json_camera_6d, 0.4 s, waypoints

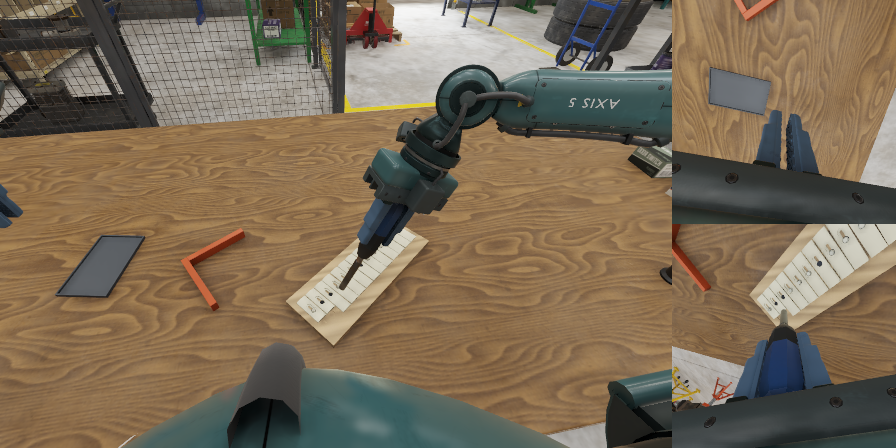R 59 17 433, -40 75 52, 86 12 49, 28. L -398 -13 349, 1 69 72, -2 72 -69, 7. Base. Camera 486, 0 -69 -72
{"right": {"position": [0.059, 0.017, 0.433], "rotation": [-0.310, -0.651, 0.693, 0.861, 0.117, 0.495], "gripper": 0.028}, "left": {"position": [-0.398, -0.013, 0.349], "rotation": [1.000, 0.005, -0.017, -0.015, 0.723, -0.691], "gripper": 0.007}, "base": [0.000, 0.000, 0.000]}

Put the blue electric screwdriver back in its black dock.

{"right": {"position": [0.139, -0.045, 0.423], "rotation": [-0.099, -0.624, 0.775, 0.936, 0.206, 0.285], "gripper": 0.000}, "left": {"position": [-0.397, -0.013, 0.349], "rotation": [1.000, 0.005, -0.016, -0.015, 0.723, -0.691], "gripper": 0.009}, "base": [0.000, -0.001, 0.000]}
